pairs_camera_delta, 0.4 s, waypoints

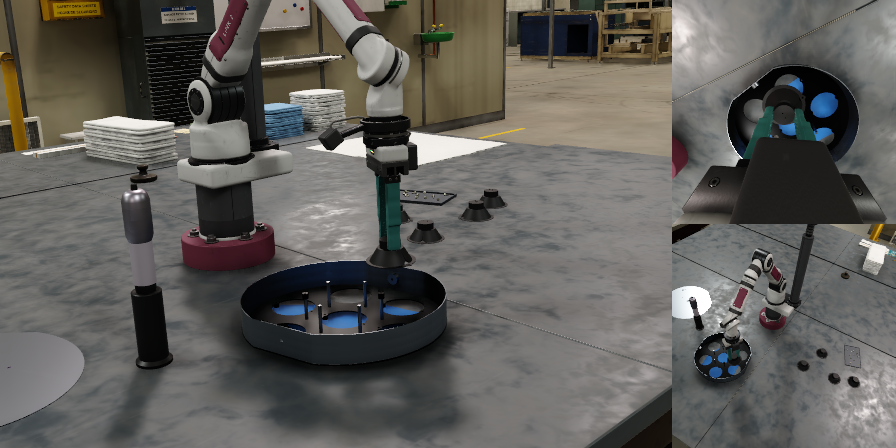R 77 20 1111, 6 96 27, 22 25 -94, 30. Camera 435, -5 -96 -27

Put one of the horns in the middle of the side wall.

position x=-69 y=+40 z=-34 rotation rx=-0.8 ry=-8.2 rz=-1.5 grip=-30
